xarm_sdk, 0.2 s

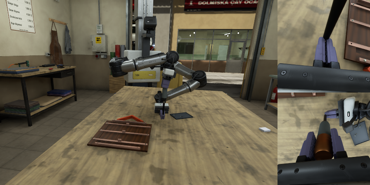R 520 -2 1037, -5 -17 -98, -96 28 0, 30. L 506 3 826, 89 -24 -39, -26 -96 0, 2. Base. Camera 1402 -413 1235, -93 26 -25, 26 96 2
right.set_servo_cartesian([520.5, -2.5, 1036.8, -179.9, -10.1, -106.1])
right.set_gripper_position(269)
left.set_servo_cartesian([505.7, 3.1, 826.4, -179.6, -67.3, -15.7])
left.set_gripper_position(14)
base.move(0.0, 0.0, 0.0)

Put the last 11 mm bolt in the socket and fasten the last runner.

right.set_servo_cartesian([520.6, -2.4, 1037.3, -180.0, -10.0, -106.1])
right.set_gripper_position(2)
left.set_servo_cartesian([505.8, 3.1, 826.6, -179.4, -67.5, -15.9])
left.set_gripper_position(149)
